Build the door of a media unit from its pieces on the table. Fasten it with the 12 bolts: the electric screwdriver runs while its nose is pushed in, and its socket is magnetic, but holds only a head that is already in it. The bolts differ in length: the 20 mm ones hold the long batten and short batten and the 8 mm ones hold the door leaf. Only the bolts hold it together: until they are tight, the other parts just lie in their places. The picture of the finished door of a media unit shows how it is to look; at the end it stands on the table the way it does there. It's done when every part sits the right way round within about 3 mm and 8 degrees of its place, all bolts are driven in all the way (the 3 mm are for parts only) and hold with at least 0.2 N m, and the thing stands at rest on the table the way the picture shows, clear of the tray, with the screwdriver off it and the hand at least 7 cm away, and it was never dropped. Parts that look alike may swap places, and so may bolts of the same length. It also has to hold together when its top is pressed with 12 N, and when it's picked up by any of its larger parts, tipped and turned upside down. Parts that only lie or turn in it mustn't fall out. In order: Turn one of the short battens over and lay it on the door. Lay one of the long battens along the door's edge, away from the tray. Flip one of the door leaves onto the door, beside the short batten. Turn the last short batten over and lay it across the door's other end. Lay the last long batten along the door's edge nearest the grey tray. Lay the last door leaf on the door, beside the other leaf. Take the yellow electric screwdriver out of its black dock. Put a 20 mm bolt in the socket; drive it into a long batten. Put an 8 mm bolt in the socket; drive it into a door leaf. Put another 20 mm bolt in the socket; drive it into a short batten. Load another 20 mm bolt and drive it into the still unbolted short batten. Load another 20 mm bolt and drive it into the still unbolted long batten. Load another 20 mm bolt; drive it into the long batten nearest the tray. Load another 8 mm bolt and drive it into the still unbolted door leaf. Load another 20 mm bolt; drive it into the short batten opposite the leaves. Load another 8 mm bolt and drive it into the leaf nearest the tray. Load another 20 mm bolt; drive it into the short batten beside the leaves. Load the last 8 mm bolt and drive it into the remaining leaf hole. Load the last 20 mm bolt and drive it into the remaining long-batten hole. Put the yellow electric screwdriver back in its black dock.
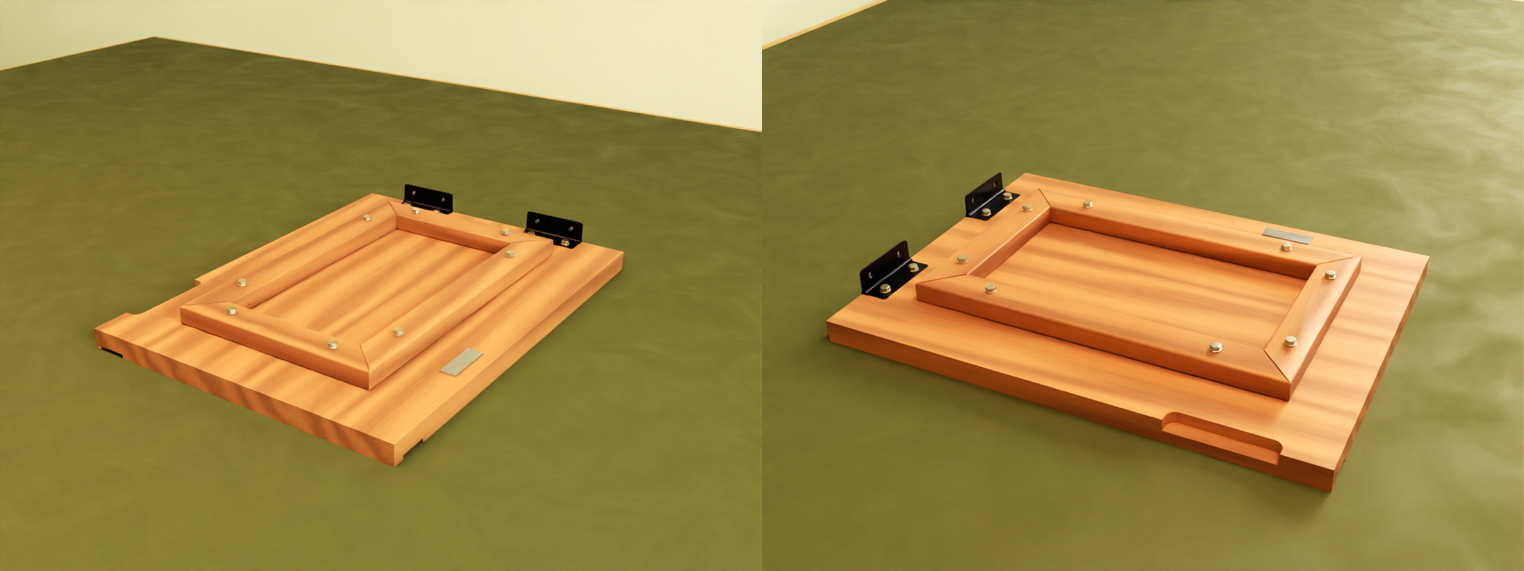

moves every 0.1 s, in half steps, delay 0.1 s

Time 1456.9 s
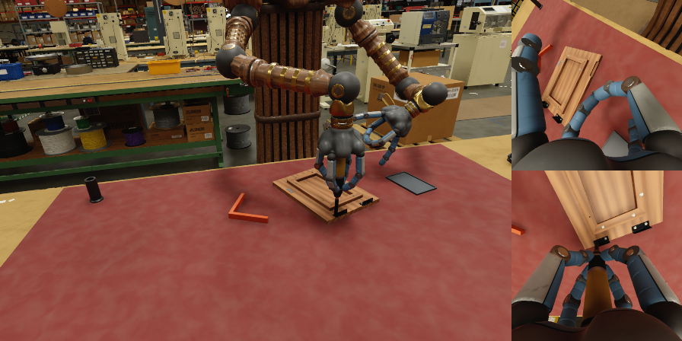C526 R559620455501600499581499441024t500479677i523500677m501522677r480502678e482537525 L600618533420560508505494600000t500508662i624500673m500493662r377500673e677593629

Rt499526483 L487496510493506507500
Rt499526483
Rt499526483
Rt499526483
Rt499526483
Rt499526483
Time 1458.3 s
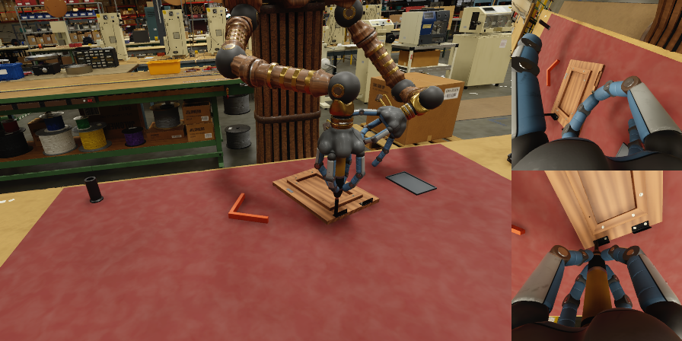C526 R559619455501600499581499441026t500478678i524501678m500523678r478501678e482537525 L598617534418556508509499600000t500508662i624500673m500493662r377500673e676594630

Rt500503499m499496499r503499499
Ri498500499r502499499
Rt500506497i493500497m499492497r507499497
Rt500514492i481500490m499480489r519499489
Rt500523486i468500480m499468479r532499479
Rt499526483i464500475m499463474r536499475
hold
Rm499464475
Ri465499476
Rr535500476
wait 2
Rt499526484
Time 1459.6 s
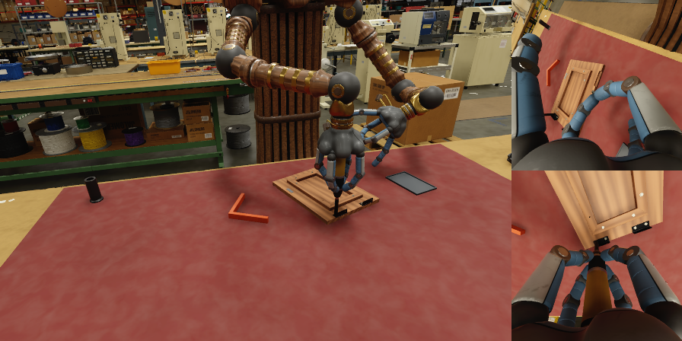C526 R559620455501600499581499441024t500479677i523500677m500522677r480501678e482537525 L598617534418556508509499600000t500508662i624500673m500493662r377500673e676594630

Rt499526484
Rt499526484
hold
R490504503497500494500m500464475
R478496505498500484500
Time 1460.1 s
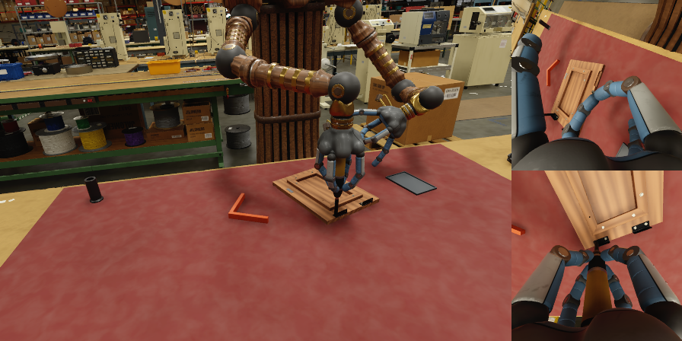C526 R559620455501600499581498441024t500479678i523500677m500522677r479501678e482537525 L598617534418556508509499600000t500508662i624500673m500493662r377500673e676594630

R466494506497500474500t499526483
R461500507496500468500t499526483
R461504507496500466500e419540534
R461506507496500468500
R464506506496500470500
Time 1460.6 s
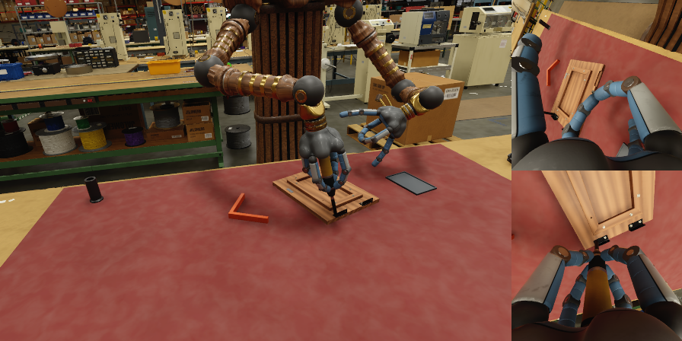C526 R551619456529596496577474442024t500479678i523500677m501522677r480502678e458547534 L598617534418556508509499600000t500508662i624500673m500493662r377500673e676594630

R468506504497500474500t499525484
R478500503500500482500
R488494501499500490500t499526483
R502484502500500496500t499526483
R514472502t499526483r535500476
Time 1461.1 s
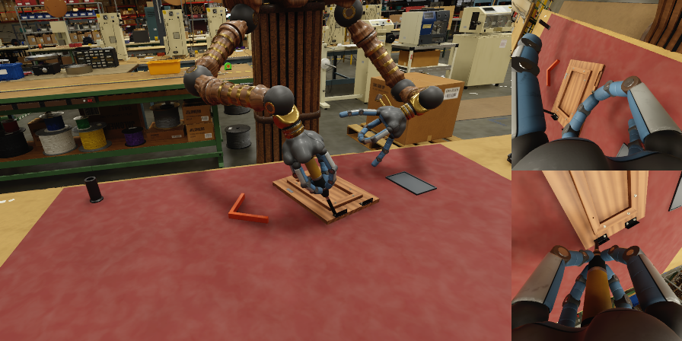C526 R546620456543590495572462442024t500479678i523500677m500522677r480502678e450554540 L598617534418556508509499600000t500508662i624500673m500493662r377500673e676594630

R516472502t499526483
Rt499526483
Rt499526483
Rt499526483
Rt499526483
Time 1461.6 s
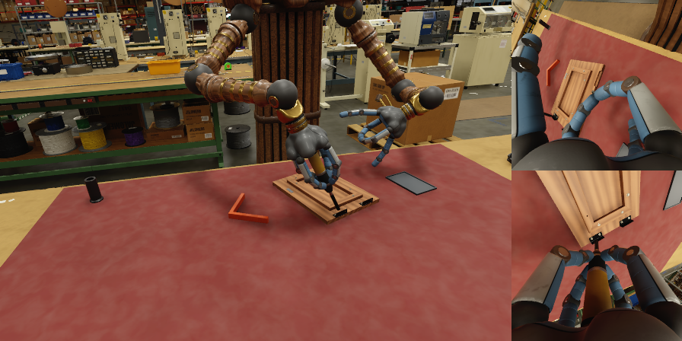C526 R549616456543590495572463442024t500479678i523500677m501522677r480502678e451552539 L598617534418556508509499600000t500508662i624500673m500493662r377500673e676594630

Rt499526483
Rt499526483i465498476
Rt499526483
Rt499526483
Rt499526483
Rt499526483
Rt499526483
Rt499526483
Rt499526483
Rt499526483
Rt499526483
Rt499526483
Rt499526483
Rt499526483
Rt499526483r535501476
Rt499526483
Rt499526483
Rt499526483
Rt499526483
Rt499526483
Rt499526483
Rt499526483
Rt499526483
Rt499526483
Rt499526483
Rt499526483
Rt499526483
Rt499526483m500464474
Rt499526483
Rt499526483
Rt499526483
Rt499526483
Rt499526483
R498494502t499526483 L500500502502502500500
R500486504t499526483 L500500502506508499500
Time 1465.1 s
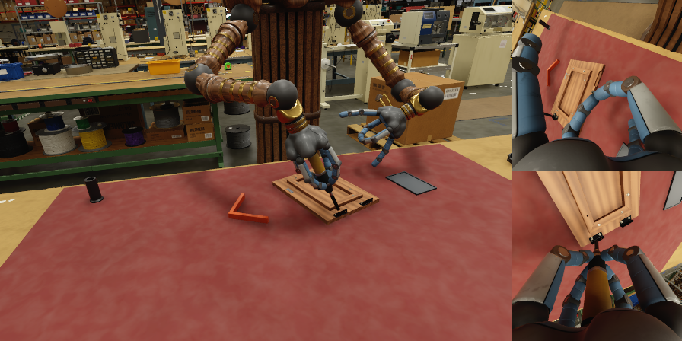C526 R549616456543590495572463442024t500479678i523500677m501522677r480502678e451552539 L598617534418556509510498599000t500508662i624500673m500493662r377500673e676594629

R499476510500500498500t499526483r534500477 L500500500510516499500
R497468525500502496500t499526483e481496506 L500500500516526498500
R495464543501504494500t499526483 L498500498522534499500m499502498
R494464563501504492500t499526483 L498500496528540499500
R491468580503504490500t499526483e448526540 L498500496530544496500e482436369
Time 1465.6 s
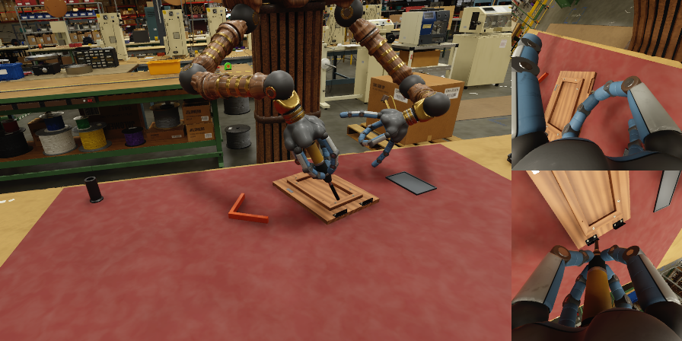C526 R549609462545589494570460440024t500479678i523500677m501522677r480502678e446552541 L598618535423553535531484594000t500508662i624500673m500493662r377500673e679586615

R489472594505506487500t499526483 L496500498526542497500e481426373
R490474602504506485500t499526483 L496500498524536497500e478424388
R491472606504506483500t499526483e448544569 L498498500518526498500e476440414
R489472608506506483500t499526483 L498498500510518497500
R491472610506506485500t499526483e460542571 L500498502504508498500m500503498e484480470
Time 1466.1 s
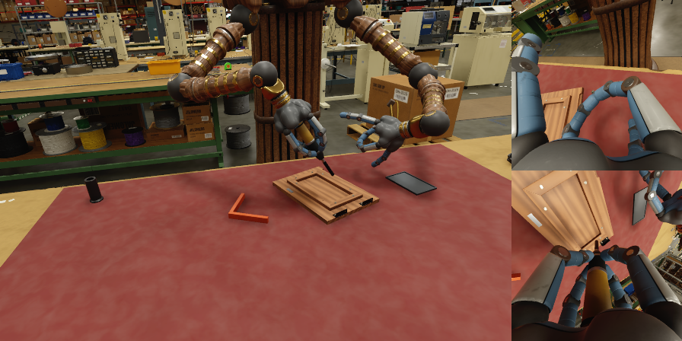C526 R546602488556582492560453435024t500479678i523500677m501522677r480502678e429562557 L598618535441543568559465573000t500507662i624500673m500493662r377500673e674569586

R495474609506504485500t499526483i465499477
R497476607506504485500t499526483e471542576
R495478605506506485500t499526483
R492478602506504485500t499526483e478540581
R494478599506504485500t499526483
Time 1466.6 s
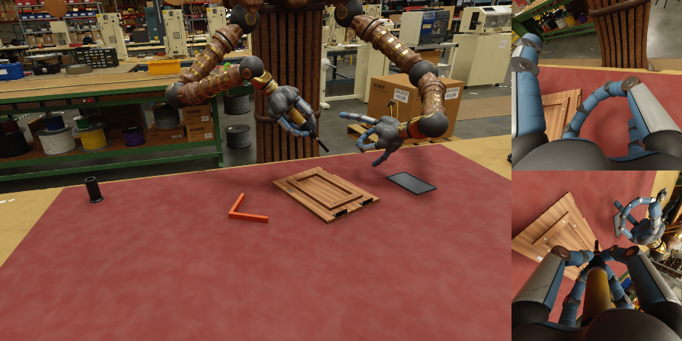C526 R544595519568573491548447429024t500479678i523500677m501522677r480502678e418577585 L598618535442542570560463571000t500507662i624500673m500493662r377500673e673567583

R505478592507504487500t499526483m501464475
R520480580505502489500t499526483e500526548
R539486558505502491500t499526483
R559490535t499526483
R575494517502498498500t499526483
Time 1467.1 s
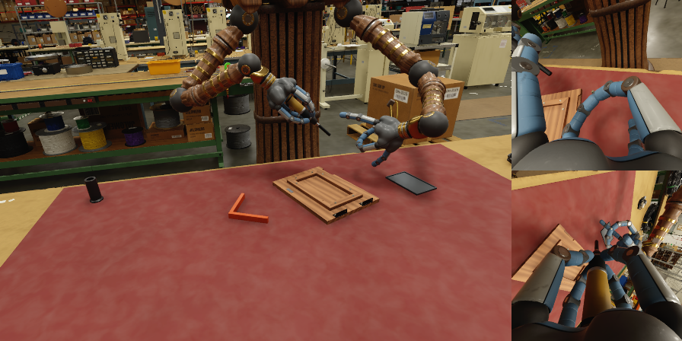C526 R552590537574567491540446426024t500479678i523500677m501522677r480502678e420585596 L598618535442543570560463571000t500507662i624500673m500493662r377500673e673567582

R579496503t499526483
R568496498t499526483
R552496500t499526483
R534496502t499526483 Lm501503498
R520498502t499526483
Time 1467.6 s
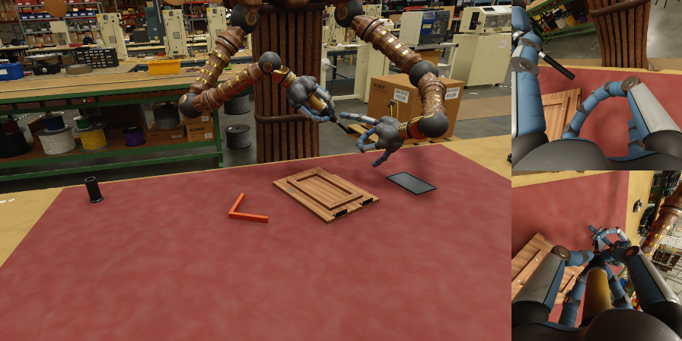C526 R568590537574567492541446426024t500479678i523500677m501522677r480502678e431588584 L598618535442543570560463571000t500507662i624500673m500493662r377500673e673567583

R508498501t499526483
Rt499526483
Rt499526483m500464475 Lm500503498
Rt499526483
Rt499526483
Rt499526483
Rt499526483
Rt499526483
Rt499526482
Rt499526482
Rt499526482
Rt499526483
Rt499526483
Rt499526482
Rt499526482
Rt499526482
Rt499526482
Rt499526482
Rt499526482
Rt499526482
Rt499526483
Rt499526483i465500477
Rt499526482m500464474
Rt499526482
Rt499526482
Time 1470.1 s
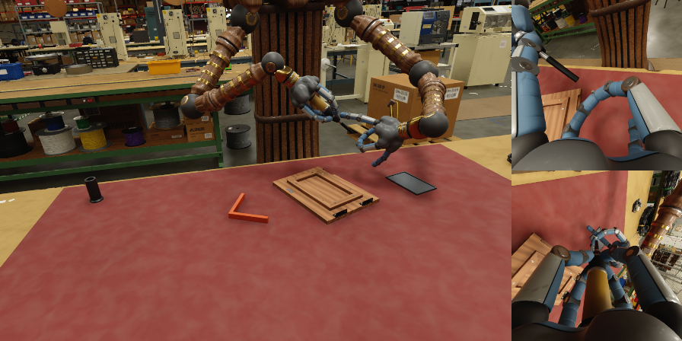C526 R570590537574566492540446426024t500479677i523500677m501522677r480502678e432588583 L598618535442543570560464571000t500507662i624500673m500493662r377500673e673567583

Rt499526483
Rt499526483 Lr499500500
Rt499526483 L496494502i501500499
Rt499526482 L490488503i502500499m500502499r498500499e503486490
Rt499526482 L484482504498498500500i503500498r497500498e510474487
Rt499526483 L480480502t500499500i504500498e512468486
Rt499526483 L482480502498498502500i503500498r496500498e510470487
Rt499526483 L484482504498498502500i503500498
